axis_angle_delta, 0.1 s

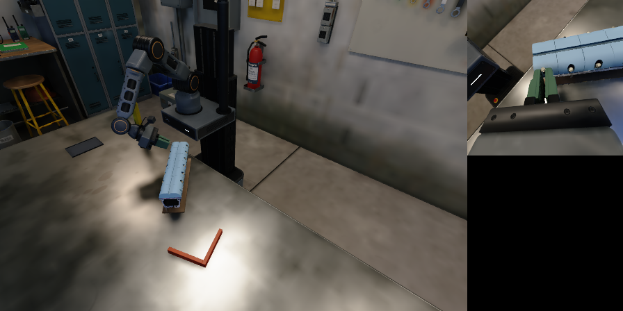R 389 244 870, -62 61 -50, 70 71 -1, 6. Base. Camera 835 1017 1476, -60 -51 -62, -66 75 2

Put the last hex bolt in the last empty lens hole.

position: -0.3 0.3 -0.8; rotation: 0.87 0.48 -0.16 0.4; gripper: 0.0
base: 0.0 0.0 0.0
